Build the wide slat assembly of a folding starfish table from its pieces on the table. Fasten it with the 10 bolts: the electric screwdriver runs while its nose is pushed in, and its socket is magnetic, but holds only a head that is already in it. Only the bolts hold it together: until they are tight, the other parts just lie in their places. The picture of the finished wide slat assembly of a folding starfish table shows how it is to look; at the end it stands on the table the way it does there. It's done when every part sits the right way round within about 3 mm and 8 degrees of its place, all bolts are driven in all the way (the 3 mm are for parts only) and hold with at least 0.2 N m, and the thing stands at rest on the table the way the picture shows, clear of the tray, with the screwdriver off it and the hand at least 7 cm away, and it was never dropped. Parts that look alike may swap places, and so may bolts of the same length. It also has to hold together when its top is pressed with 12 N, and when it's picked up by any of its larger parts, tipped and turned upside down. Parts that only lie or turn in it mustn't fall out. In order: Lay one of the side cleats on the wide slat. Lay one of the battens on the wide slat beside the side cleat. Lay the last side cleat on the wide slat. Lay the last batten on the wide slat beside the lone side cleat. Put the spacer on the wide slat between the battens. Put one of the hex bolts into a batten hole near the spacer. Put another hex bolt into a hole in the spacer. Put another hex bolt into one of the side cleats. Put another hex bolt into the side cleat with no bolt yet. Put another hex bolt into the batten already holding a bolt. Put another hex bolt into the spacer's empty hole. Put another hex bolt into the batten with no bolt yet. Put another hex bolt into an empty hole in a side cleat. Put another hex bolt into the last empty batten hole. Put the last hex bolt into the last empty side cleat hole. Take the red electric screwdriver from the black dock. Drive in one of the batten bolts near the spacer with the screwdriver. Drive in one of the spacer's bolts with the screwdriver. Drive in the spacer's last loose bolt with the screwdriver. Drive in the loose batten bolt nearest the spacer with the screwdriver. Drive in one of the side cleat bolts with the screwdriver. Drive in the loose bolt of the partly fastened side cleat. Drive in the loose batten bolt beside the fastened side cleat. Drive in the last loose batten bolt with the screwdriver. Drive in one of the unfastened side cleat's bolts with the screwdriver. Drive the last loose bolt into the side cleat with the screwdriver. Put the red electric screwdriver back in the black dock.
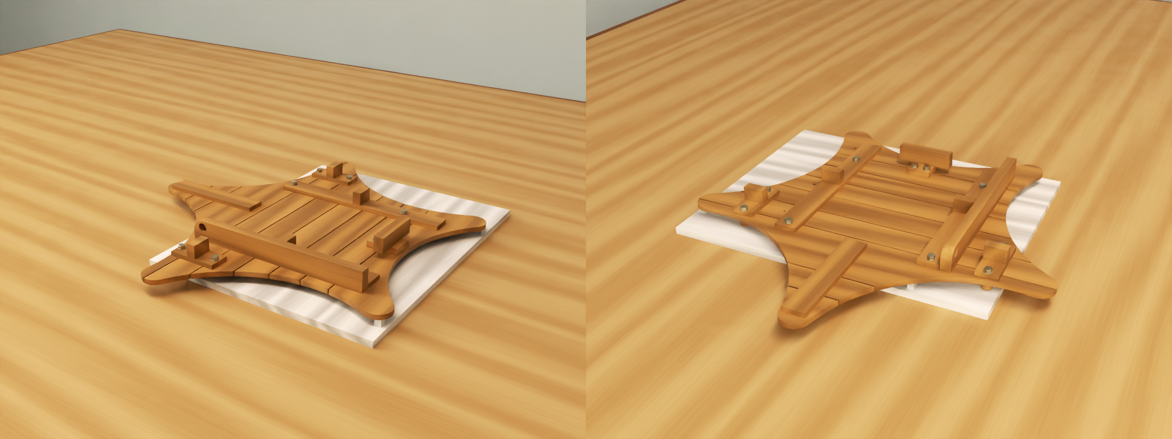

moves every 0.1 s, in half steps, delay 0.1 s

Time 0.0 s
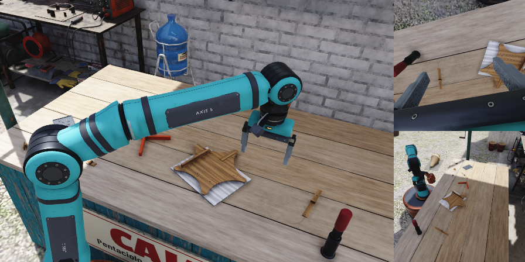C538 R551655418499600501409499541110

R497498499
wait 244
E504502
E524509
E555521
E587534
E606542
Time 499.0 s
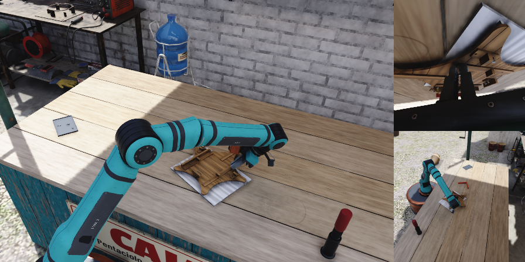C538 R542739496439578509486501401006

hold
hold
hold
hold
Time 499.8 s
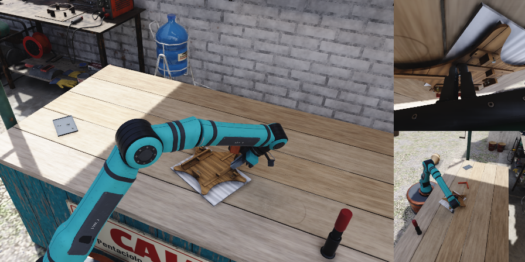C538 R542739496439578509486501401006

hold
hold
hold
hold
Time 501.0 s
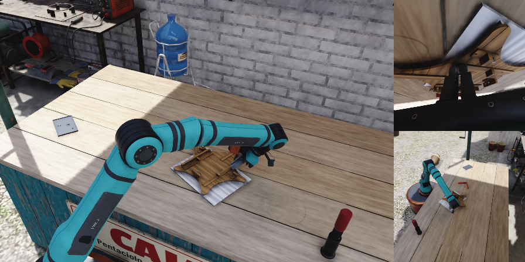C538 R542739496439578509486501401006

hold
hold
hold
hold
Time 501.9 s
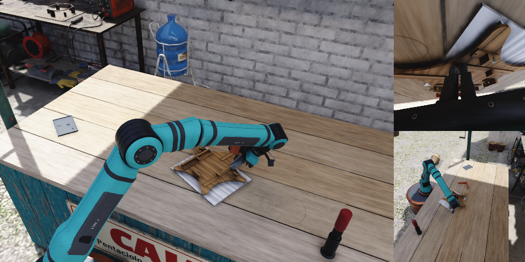C538 R542739496439578509486501401006

hold
hold
hold
hold
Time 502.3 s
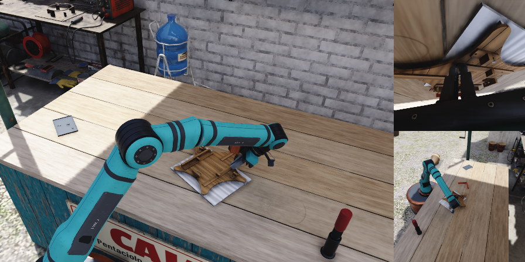C538 R542739496439578509486501401006

hold
hold
hold
hold
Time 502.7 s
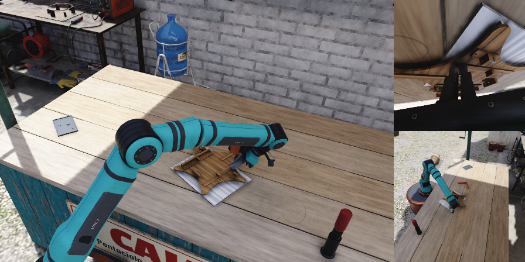C538 R542739496439578509486501401006

hold
hold
hold
hold
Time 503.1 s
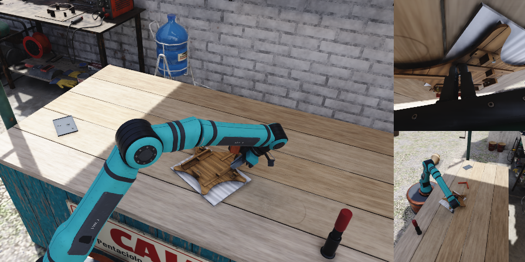C538 R542739496439578509486501401006

hold
hold
hold
hold
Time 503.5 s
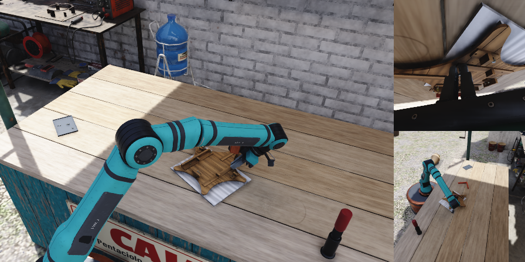C538 R542739496439578509486501401006

hold
hold
hold
hold
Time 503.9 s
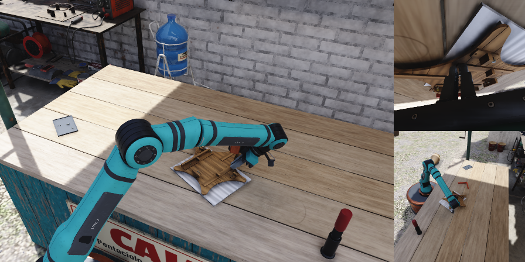C538 R542739496439578509486501401006

R496500499
R496496499500500500500
R496494499
hold
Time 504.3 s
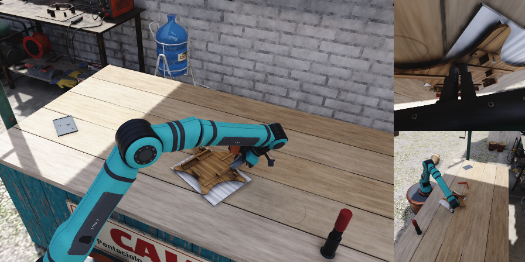C538 R542739496439578509486501401006

R496496501
R498500500
hold
R498502498
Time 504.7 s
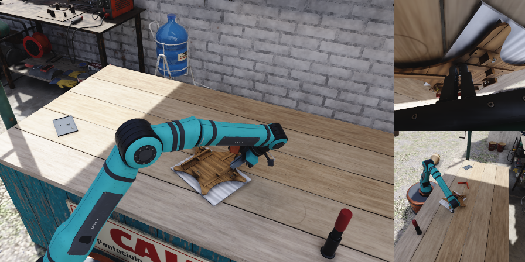C538 R542739496438578509486500401006

hold
hold
hold
hold
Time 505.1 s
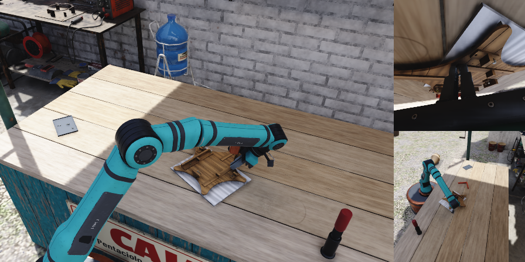C538 R542740496438578509486501401006

hold
hold
hold
hold
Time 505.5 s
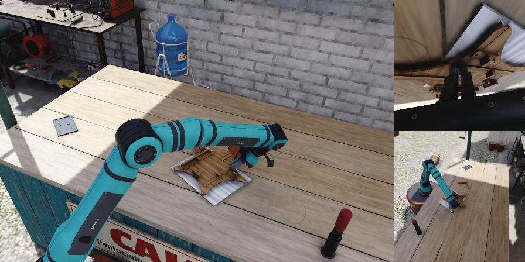C538 R542740496438578509486501401006

hold
hold
hold
hold
hold
